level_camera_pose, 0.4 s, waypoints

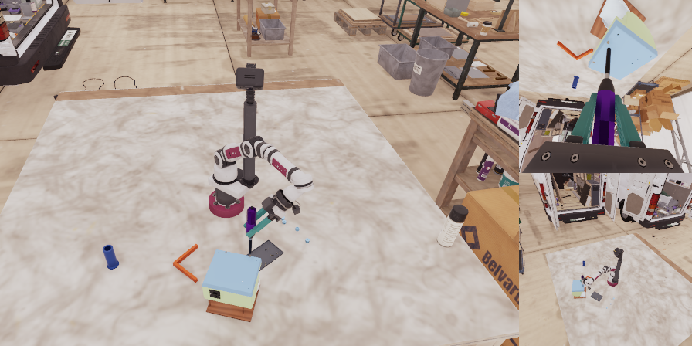R -4 948 880, -69 70 -18, 25 0 -97, 30. Camera 1292, 2 63 78, 100 -3 0
R499737470431570482525500403030

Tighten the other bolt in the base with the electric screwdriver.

R499737470431570482525500403000
